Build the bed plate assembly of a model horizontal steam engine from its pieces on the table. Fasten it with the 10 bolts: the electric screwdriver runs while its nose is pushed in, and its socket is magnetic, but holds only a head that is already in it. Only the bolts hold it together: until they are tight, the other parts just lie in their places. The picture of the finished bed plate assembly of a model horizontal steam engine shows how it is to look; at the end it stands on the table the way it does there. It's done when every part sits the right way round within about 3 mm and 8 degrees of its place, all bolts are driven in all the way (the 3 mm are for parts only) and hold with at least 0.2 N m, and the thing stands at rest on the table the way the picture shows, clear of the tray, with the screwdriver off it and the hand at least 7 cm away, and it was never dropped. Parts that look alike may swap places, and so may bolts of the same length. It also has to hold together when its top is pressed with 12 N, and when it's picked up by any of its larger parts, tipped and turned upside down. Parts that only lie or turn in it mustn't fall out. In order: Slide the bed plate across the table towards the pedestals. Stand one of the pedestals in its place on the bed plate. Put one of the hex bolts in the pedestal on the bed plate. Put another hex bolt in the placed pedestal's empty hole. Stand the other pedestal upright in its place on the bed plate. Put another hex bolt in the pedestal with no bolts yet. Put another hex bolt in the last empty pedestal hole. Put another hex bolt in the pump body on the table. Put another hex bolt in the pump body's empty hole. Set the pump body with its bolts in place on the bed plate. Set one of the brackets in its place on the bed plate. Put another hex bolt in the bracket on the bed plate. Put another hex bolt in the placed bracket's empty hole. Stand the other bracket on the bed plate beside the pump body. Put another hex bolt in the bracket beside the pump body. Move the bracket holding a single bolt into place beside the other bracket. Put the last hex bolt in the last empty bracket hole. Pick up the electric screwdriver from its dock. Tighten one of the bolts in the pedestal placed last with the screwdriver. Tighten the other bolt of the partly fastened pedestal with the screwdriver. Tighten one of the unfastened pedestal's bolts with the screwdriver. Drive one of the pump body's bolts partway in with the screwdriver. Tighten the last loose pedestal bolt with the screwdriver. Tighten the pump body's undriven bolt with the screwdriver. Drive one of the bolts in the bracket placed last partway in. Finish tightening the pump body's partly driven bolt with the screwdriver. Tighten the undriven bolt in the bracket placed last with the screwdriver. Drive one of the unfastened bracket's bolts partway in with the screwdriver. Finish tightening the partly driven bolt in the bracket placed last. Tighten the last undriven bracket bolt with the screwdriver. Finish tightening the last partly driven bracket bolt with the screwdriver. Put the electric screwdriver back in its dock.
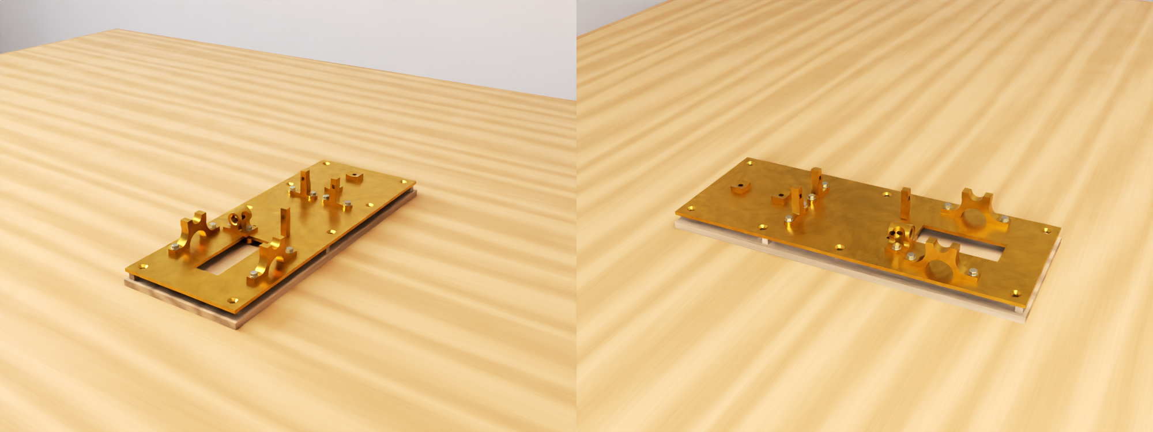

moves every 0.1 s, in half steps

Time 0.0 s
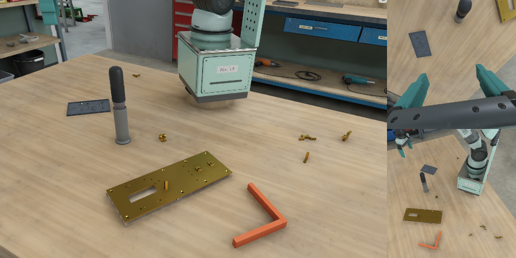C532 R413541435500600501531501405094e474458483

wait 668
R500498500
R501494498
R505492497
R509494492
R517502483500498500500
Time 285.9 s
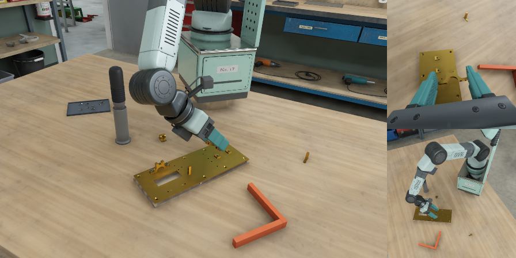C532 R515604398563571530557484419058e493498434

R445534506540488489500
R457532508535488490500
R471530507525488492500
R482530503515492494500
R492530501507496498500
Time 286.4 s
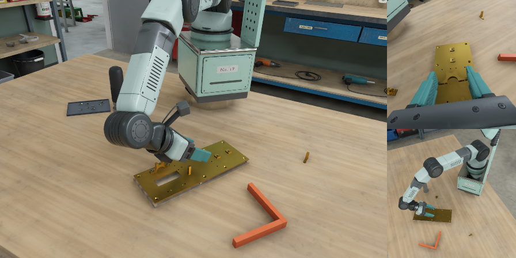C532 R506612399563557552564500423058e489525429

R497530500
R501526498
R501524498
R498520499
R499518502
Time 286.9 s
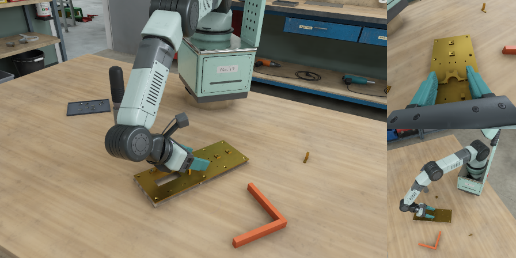C532 R506618399563557552564500423058e489533428

R500512500
R502508501
hold
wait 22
R500500500500500500515
R500500500500500500507
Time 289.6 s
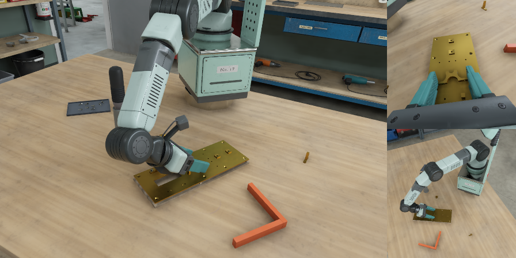C532 R506620399563557552564500423058e489534428

hold
hold
hold
hold
hold
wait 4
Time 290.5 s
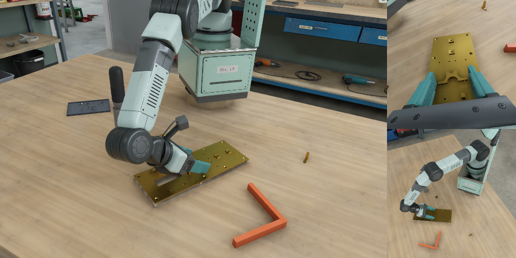C532 R506620399563557552564500423065e489534428

hold
hold
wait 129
R500496500
R501490498
R500484500
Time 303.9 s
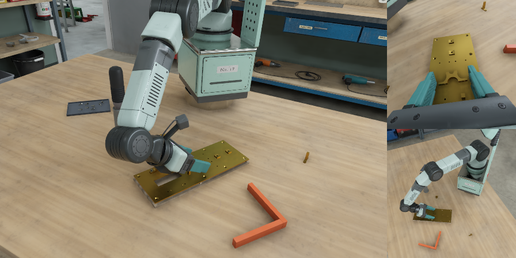C532 R506619399563557552564500423065e489533428

R502480501497500503500
R500482500492500509500
R500490500490500515471
R500496500482500524500
R500498500473498532500
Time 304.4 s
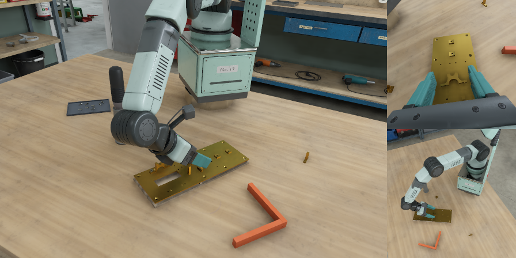C532 R506616399556568547563501423065e492520428

R500498500467498540500e558392509
R498498499463500547500
R498498499461500550500
R500498500456500552500
R499500502458498553500
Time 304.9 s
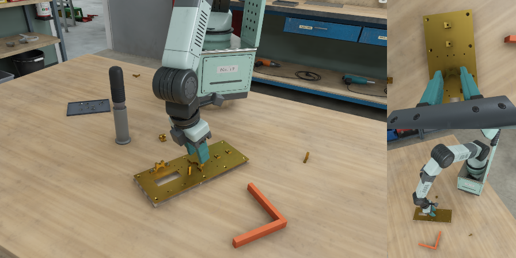C532 R507616399521596518564500423036e509492433

R496498502458500553500
R497498500458500553500
R498500499458500551500
R500500500462498546500
R499502502468500541500
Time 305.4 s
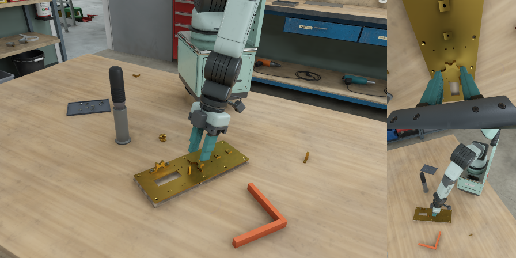C532 R506615400476595481564500423036e539485440

R500502500476500532500
R501506498481500523500
R500510497488500514500
R500514500494500508500
R500510500
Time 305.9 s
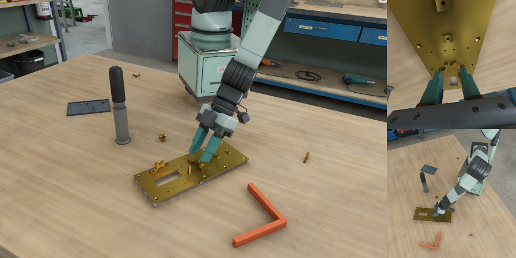C532 R506617400459585467564500423036e557494443

R502506501
hold
hold
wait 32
R500502500
R503510500
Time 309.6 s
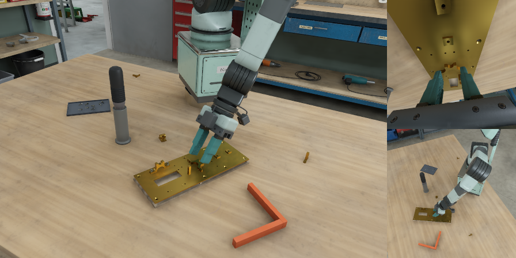C532 R506618400459585467564501423036e558495442

R503514500
R500514500
R498510499
R500508500
R500506500
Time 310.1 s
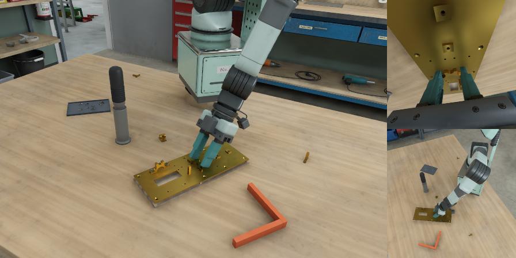C532 R507621400459585467564501423036e558497441

hold
hold
hold
hold
hold
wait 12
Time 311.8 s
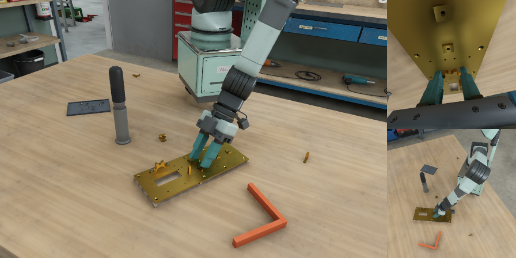C532 R507621400459585467564500423036e558497441

hold
hold
hold
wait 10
R500500500500500500465
hold
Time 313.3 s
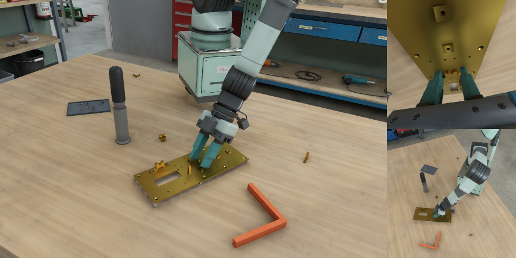C532 R507621400459585467564500423036e558497441

hold
hold
hold
hold
hold
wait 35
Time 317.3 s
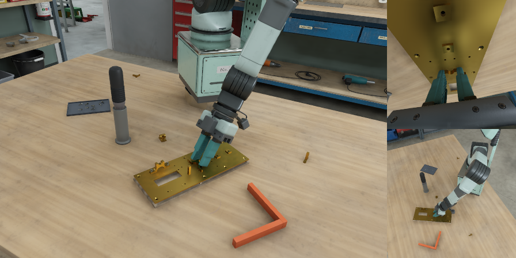C532 R507621400459585466564500423023e558497441

R500496500
R502492501
R502486501501504498500
R500484500504508495500
R500484497509514489500
